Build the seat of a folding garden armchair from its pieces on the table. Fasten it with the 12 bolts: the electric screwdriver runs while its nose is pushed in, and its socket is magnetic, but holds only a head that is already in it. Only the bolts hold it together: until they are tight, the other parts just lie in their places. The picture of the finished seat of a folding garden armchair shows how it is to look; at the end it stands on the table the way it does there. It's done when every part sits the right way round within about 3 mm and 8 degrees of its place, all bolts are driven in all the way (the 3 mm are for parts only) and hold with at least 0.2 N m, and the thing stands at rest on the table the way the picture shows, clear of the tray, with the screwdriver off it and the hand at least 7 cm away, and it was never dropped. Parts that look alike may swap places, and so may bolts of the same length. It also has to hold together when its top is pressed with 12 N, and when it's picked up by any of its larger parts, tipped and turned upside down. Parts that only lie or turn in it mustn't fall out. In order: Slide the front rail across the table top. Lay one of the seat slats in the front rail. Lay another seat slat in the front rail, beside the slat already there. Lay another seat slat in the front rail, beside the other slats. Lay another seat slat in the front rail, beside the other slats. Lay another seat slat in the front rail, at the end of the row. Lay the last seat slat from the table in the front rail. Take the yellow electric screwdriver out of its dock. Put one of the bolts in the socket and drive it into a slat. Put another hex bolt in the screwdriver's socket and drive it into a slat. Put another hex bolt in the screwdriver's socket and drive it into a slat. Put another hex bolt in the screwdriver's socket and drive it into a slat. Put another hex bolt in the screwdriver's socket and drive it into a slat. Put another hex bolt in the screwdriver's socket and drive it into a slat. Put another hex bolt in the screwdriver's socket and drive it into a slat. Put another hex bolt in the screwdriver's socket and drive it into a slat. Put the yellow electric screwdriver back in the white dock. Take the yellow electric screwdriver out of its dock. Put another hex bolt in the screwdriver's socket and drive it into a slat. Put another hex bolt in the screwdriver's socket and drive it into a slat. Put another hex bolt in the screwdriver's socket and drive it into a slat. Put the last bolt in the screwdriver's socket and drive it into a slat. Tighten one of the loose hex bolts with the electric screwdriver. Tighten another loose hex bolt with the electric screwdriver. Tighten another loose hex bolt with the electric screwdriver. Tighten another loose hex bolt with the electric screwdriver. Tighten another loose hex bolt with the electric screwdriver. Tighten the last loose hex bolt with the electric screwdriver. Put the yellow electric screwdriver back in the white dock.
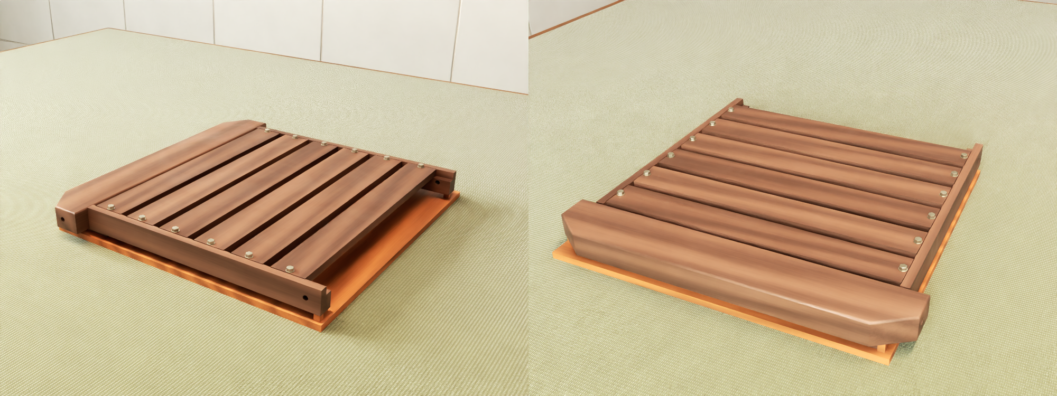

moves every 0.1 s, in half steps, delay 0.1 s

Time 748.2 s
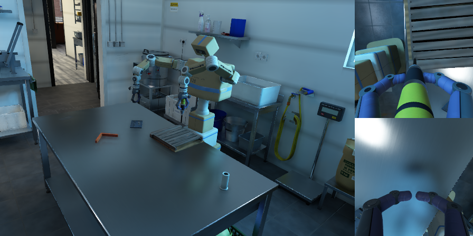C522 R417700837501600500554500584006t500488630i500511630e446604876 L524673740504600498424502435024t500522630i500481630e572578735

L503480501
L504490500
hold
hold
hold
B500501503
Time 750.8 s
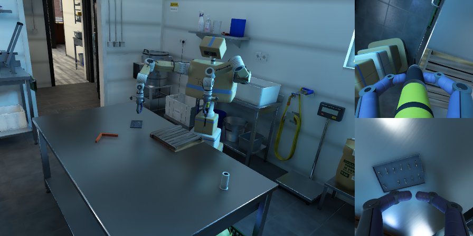C522 R435700771501600500522500598006t500488630i500511630e449604817 L568669717504600500451502413024t500522630i500481630e616575730

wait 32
R503498501 L501496502
R505508490500496500500 L484496508503498508500
R508522476498492501500e509524466 L461496517505496518500
R512538459498488501500 L438496525509492530500e508520483
R513548454499488503500 L423496532511490536500
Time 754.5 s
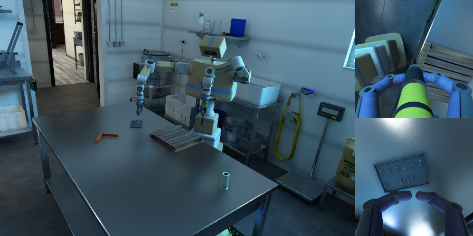C522 R435703767501600500518500598006t500488630i500511630e449606814 L562668719496600502453500412024t500522630i500481630e616575729

R511550462499488503500 L418498538514490536500
R510538470497492502500 L415490538513490539500
R506538484498494501500 L418494538516492540500
R506536491 L418498538516492540500
R503532498 L417498534516490540500t500481488
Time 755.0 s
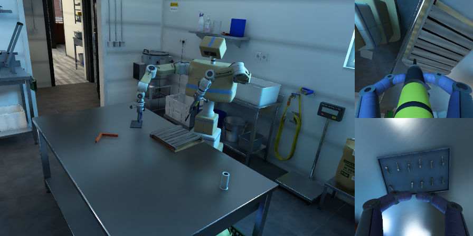C522 R437716759500600500510500600006t500488630i500511630e454616804 L539669729463592513461497408024t500522630i500481630e618584724

R502526499 L418498531516490540500
R503516501 L417498534517492539500
L422500533516494537500e482562495
L436498529512494530500
L455496522508496521500
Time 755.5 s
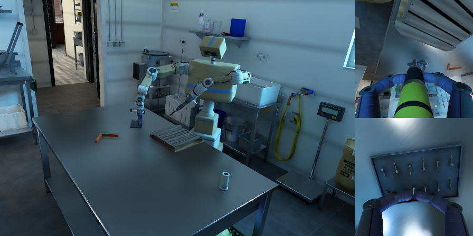C522 R437721758500600499510501600006t500488630i500511630e456620801 L516669738435573522468500405024t500522630i500481630e616599720

L478496514506498513500
L494496506
hold
hold
hold
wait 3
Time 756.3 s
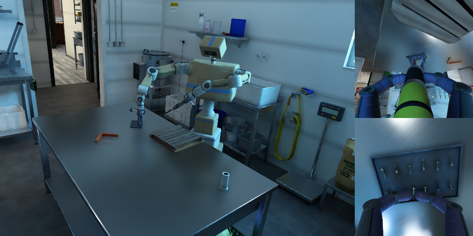C522 R437721758500600499510501600006t500488630i500511630e456620801 L511669740430567523469501405024t500522630i500481630e615605720

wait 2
R504498502
R504500502
R504502502
R504502502
hold
Rt500502501i500498501
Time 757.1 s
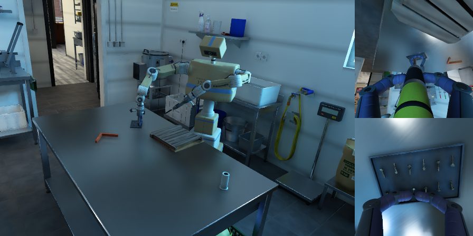C522 R437722758500600499510501600005t500488630i500510630e456620801 L511669740430567523469501405024t500522630i500481630e615605720

Rt500504501i500496501
R502500503t500504500
R503500505t500504500i500495500 Li500529479
Rt500499500i500499500
Rt500501499i500497498
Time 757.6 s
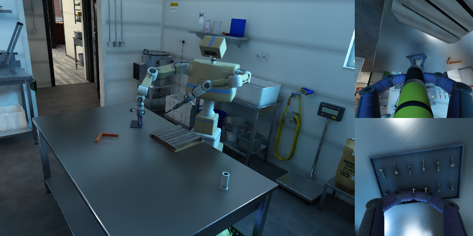C522 R437722758500600499510501600000t500492630i500506630e456620801 L511669740430567523469501405024t500522630i500481630e615605720

Rt500502498i500496497
R504498502
Ri500496498
hold
hold
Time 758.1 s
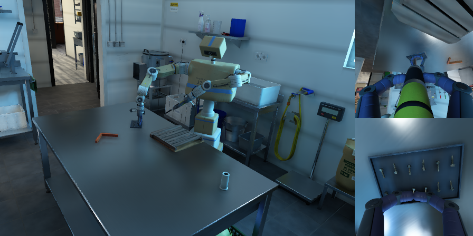C522 R437722758500600499510501600000t500492629i500506630e456620801 L511669740430567523469501405024t500522630i500481630e615605720

R504494502
R504490502
R504482502
R503474505
R502472503
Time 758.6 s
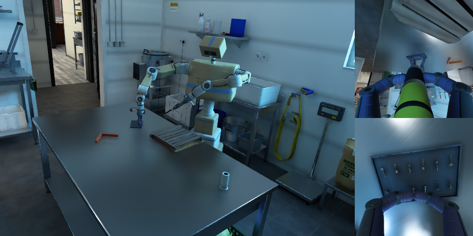C522 R437721758500600499510501600000t500492629i500506630e456619801 L511669740430567523469501405024t500522630i500481630e615605720

R504476502
hold
R504492502
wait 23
Rt500502499
hold
hold
hold
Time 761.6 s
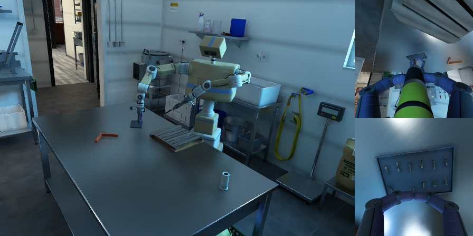C522 R437717758500600499510501600000t500492629i500506630e455617803 L511669740430567523469501405024t500522630i500481630e615605720

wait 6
R504492502499510498500
R508484502500526496500
R513478501497540492500
R514474500498546489500
R514472500500550488500
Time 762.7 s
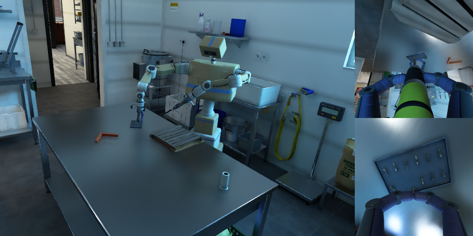C522 R439714758504600498530501595000t500492629i500506630e454616804 L511669740430567523469501405024t500522630i500481630e615605720

R515472498501552487500
R517474496501554487500
R518478498504554488500
R519480500506552487500
R519480500506552487500
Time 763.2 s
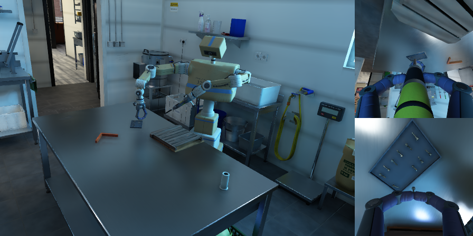C522 R442708757513599495571494571000t500492629i500506630e453616806 L511669740430567523469501405024t500522630i500481630e615605720

R521480499506552487500
R522484500506552487500
R523486499508552486500
R523486499509550485500
R527486497509550485500e503500493
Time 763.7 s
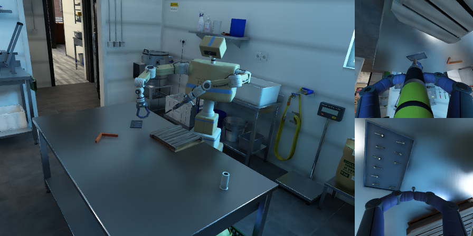C522 R447705756521597493592482535000t500492629i500506630e452617808 L511669740430567523469501405024t500522630i500481630e615605720

R528490496512550485500
R529490498512552485500e501498494
R531492500514550484500
R529490498514550484500
R529490498515550483500e501504497
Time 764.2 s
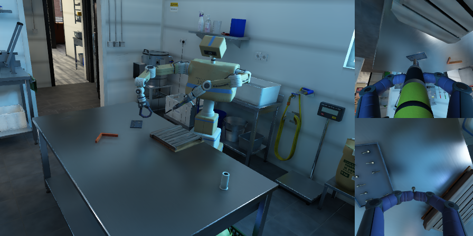C522 R454703755532594491593467483000t500492629i500506630e452617808 L511669740430567523469501405024t500522630i500481630e615604720

R529490498515550483500
R529492498517548482500
R530492495517548482500
R531494497518548484500e503504493
R529494498520548483500
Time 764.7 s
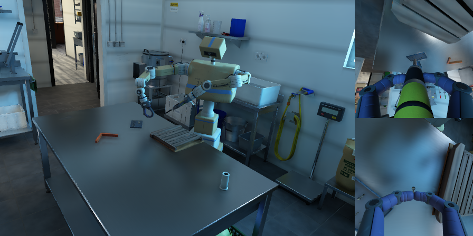C522 R460701753540591488573460444000t500492629i500506630e452619809 L511669740430567523469501405024t500522630i500481630e615605720

R528494496520548483500
R528496496521546482500
R527492497521544482500e502506496
R528492499523544481500
R528492499523544481500
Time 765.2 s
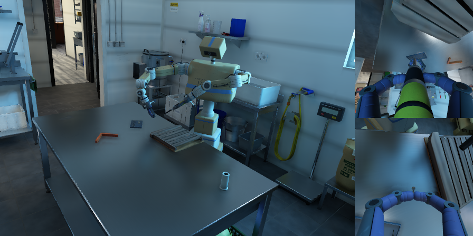C522 R467701752550585486532467411000t500492629i500506630e452621809 L511669740430567523469501405024t500522630i500481630e615605720

R529492498524544482500 L499496503496504500500
R529494498526544481500 L496500505489510502500
R529494498526542481500e504508495 L492502505482514505500
R531494497526542481500 L492504505478518507500
R529494498524536482500 L487506506478520507500
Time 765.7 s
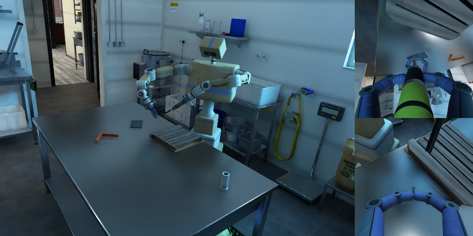C522 R474699750558580483490487401000t500492629i500506630e452624810 L509670740430568523462491408024t500522630i500481630e613605721

R523494499521530484500 L484510505477520505500
R516494499512518490500 L484512508482516505500
L482512509488508503500t500481489
L488508508494504502500
L496500505
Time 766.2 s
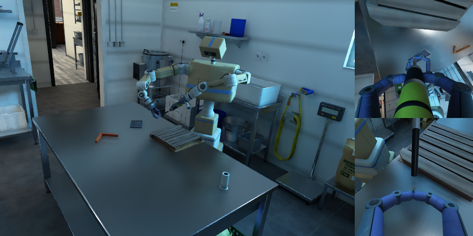C522 R478699749562576482471501404000t500492629i500506630e452626811 L504674742430568522451476416024t500522630i500481630e607605725

hold
hold
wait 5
R504496502501502502500
hold
R505496504500500500500
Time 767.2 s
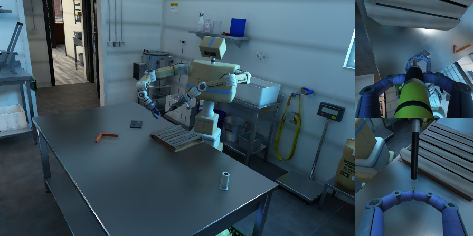C522 R478699749562576482471501404000t500492629i500506630e452626811 L504674742430568522450476417024t500522630i500481630e606606725

hold
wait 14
L503498501
L501500502
L499504503
L497506502
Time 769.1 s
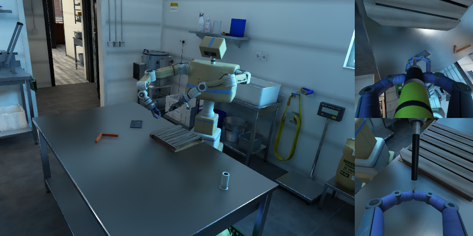C522 R478699750562576482471501404000t500492629i500506630e452626811 L503675742430568522450476417024t500522630i500481630e606606725

L497506502
Ri500496497 L498504504
L498502504
hold
hold
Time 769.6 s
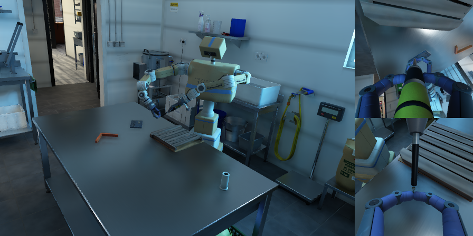C522 R478699750562576482471501404000t500492629i500506630e452626811 L502677743430568522450476417024t500522630i500481630e604608727

hold
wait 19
L502500503
hold
L500500504
Rt500502500
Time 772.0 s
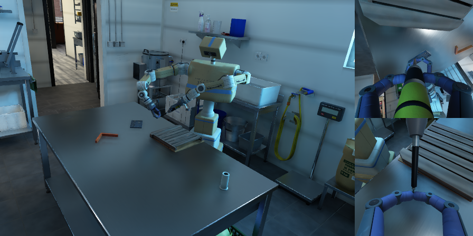C522 R478699750562576482471501404000t500492629i500506630e452626811 L502677743430568522450476417024t500522630i500481630e604609727

L502498503
hold
L501494502
hold
L503494501
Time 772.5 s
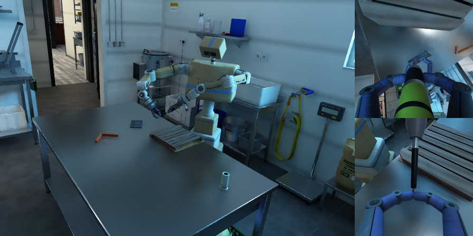C522 R478699750562576482471501404000t500492630i500506630e452626811 L501678743430568522450476417024t500522630i500481630e604609727

R504496502 L504498500
L506498501
Rt500502498i500496498 L504496502
R504496502
Rt500502498i500497499 L502494503
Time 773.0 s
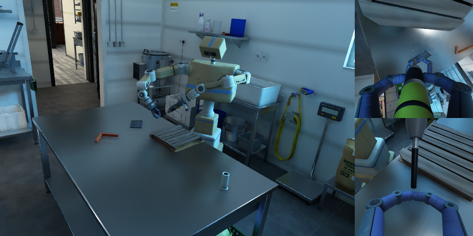C522 R478699749562576482471501404000t500493630i500505629e452626811 L501678743430568522450476417024t500522630i500481630e604609727

L503494501
R504498502
Rt500502499 L504496500
L504498500
L504498502
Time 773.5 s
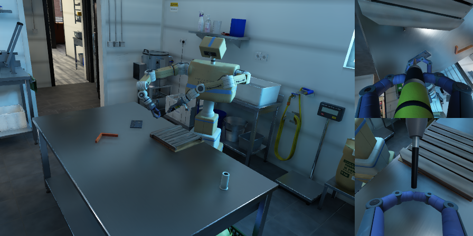C522 R478699749562576482471501404000t500493629i500504629e452626811 L501678743430568522450476417024t500522630i500481630e603609727

L505496504
Ri500497499
L503494501
L503494501506494498500
L504496502511490498500
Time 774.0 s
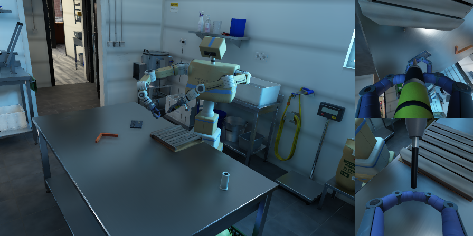C522 R478699750562576482471501404000t500493629i500504629e452626811 L501678743430568522451476416024t500522630i500481630e604609727

Rt500503499 L504498502497504502500
L503496501480518506500e491488508
Re503492493 L503496501489508502500
Ri500496498 L501496502508492497500
hold
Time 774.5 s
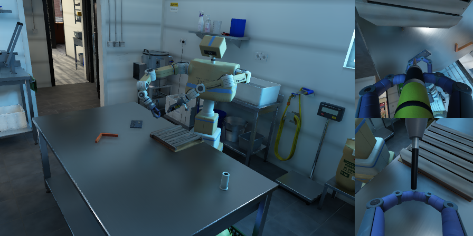C522 R478699750562576482471501404000t500493630i500504629e452624811 L501678743430568521449474418024t500522630i500481630e603608728

L503490501501498502500
L506494501497502502500
hold
hold
hold
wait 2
